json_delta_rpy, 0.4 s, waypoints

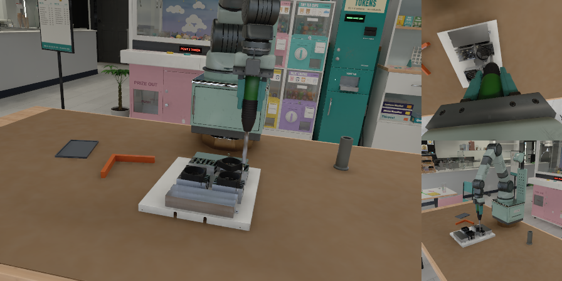R 374 95 239, 0 0 -100, 1 100 0, 37. Camera 1210 152 428, -93 -17 -33, -20 98 7

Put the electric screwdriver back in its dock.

{"arm": {"position": {"x": -0.8, "y": 0.4, "z": 14.6}, "rotation": {"roll": 0.0, "pitch": 0.0, "yaw": 0.3}, "grip": 0.29}}
